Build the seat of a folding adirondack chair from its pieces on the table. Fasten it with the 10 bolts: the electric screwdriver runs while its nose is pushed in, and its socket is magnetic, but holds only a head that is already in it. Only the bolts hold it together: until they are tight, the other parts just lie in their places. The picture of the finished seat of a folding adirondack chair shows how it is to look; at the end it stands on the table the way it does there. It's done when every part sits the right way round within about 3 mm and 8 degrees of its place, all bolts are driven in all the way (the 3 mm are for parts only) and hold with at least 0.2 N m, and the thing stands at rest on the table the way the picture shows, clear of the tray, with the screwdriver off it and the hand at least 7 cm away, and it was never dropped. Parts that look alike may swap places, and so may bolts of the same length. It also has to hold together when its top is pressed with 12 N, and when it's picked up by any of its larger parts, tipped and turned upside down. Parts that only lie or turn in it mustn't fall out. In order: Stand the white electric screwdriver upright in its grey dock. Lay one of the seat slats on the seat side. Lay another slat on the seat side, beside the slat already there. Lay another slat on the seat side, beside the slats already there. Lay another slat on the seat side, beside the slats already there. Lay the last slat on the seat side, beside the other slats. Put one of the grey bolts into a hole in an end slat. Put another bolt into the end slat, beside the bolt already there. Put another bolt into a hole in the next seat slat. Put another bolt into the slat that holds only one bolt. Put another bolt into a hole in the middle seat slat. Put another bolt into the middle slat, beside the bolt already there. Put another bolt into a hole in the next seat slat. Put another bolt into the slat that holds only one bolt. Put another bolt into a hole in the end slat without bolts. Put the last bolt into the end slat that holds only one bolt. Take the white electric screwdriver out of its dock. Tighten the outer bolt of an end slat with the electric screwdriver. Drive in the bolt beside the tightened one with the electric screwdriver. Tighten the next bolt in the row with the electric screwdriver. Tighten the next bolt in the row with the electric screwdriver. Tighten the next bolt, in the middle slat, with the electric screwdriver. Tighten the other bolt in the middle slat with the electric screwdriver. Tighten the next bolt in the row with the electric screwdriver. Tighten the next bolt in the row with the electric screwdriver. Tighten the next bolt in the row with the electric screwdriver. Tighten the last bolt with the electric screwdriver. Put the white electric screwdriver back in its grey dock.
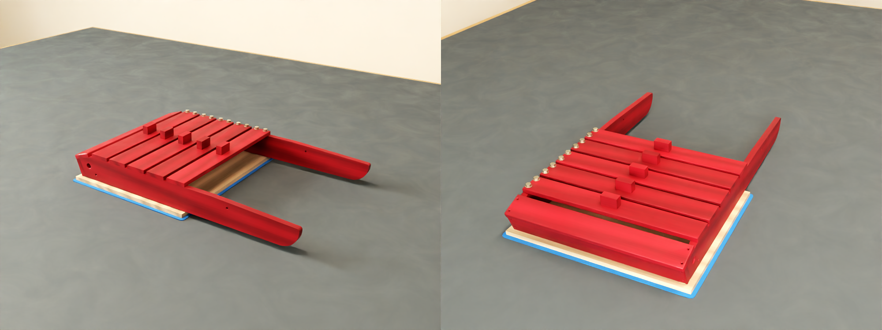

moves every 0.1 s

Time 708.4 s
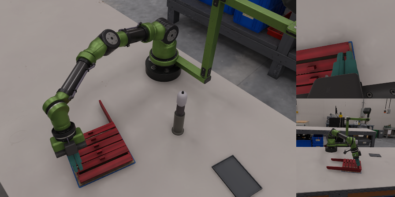C547 R441710369516594470411500455005e463651458

hold
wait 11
R500501499
R499502498
R497503498
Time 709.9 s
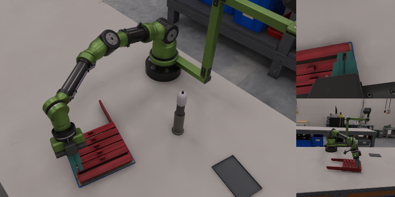C547 R441710369515594469411500455005e463651457

R497503498
R498503499
R499502500
R500502500
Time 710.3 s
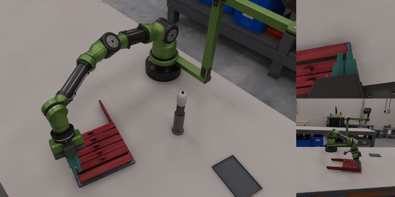C547 R440711368515594469411500455005e463653456

R501502500
R501502500
R500501500
hold
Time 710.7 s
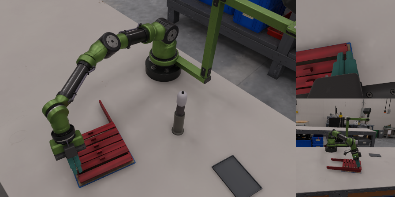C547 R440712368515594469411500455005e463653457

hold
R500501500
R499502500
R499502499
R499502499
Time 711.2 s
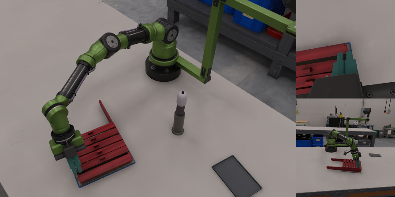C547 R440712368515594469411500455005e463653456

hold
hold
hold
hold
R500501500
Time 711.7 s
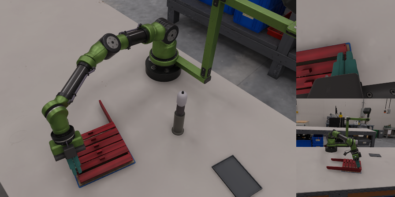C547 R440713368515594469411500455005e463653456

R500502500
R500502500
R500502500
R500502500
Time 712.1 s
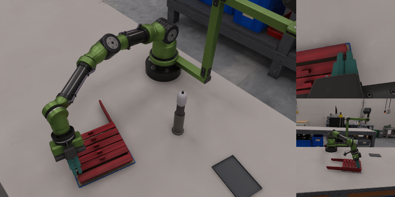C547 R440713368515594469411500455005e463654456

R500502500
R500502500
hold
R499501499
hold
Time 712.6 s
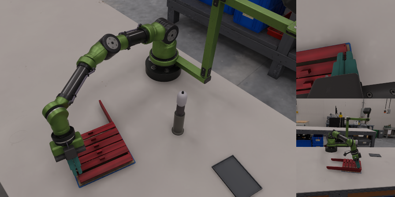C547 R440714368516594470411500455005e463654456

R500501499
hold
hold
R501501500
hold
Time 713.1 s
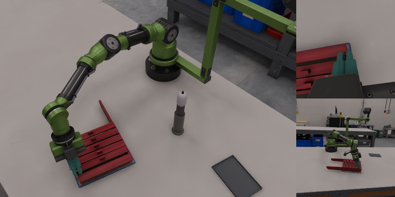C547 R440714368515594470411500455005e463654456

R501501501
hold
R500501501
hold
R499501501
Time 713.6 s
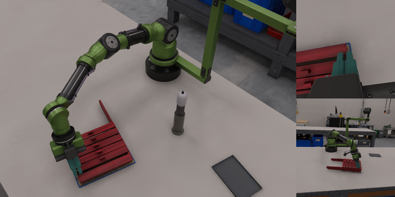C547 R440714368515594469411500455005e463653457

hold
hold
R499502500
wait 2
R500502500
hold
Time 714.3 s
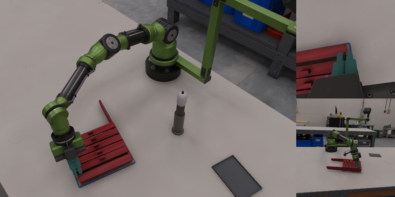C547 R440714368516594469411500455005e463654456

hold
hold
hold
hold
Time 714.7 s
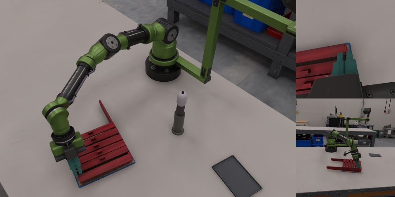C547 R440714368515594469411500455005e463654456

hold
hold
hold
hold
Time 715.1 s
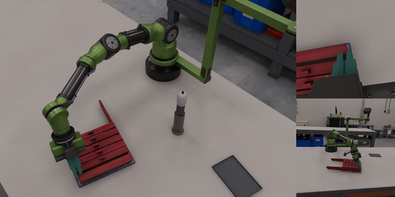C547 R440714368515594469411500455005e463654456

hold
R500501500
hold
hold
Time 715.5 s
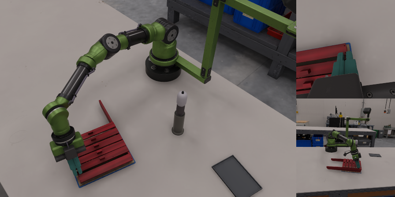C547 R440714368515594469411500455005e463654456

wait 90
R500501500500500500514
R500501500500500500506
hold
hold
hold
hold
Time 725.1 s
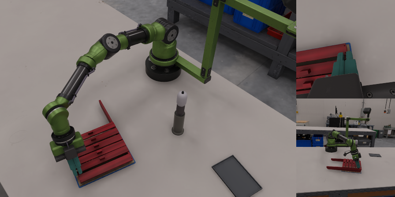C547 R440714368515594469411500455006e463654456

hold
hold
R500499500
R500495500
R500490501
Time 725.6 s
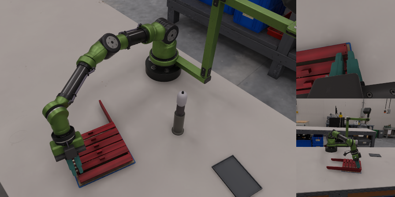C547 R440713368515594469411500455011e463654456

R502483502501500499500
R507479506504501498504
R521479515513503495500
R534481524522506492514
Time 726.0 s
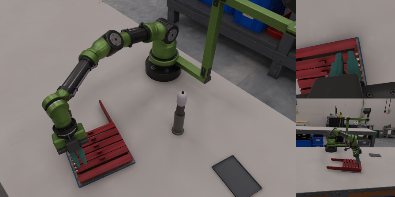C547 R446704373520596481410511458011e466649455

R541481529527510491500
R543480531529513492525
R543479532529516494500
R541478531529518496510
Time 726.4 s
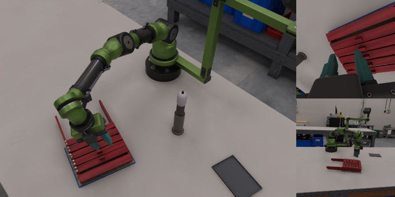C547 R464695386530594516406532487042e475646449

R540478530528520497500
R540479528527521498510
R540480528526523499500e505481506
R540480527525525499508
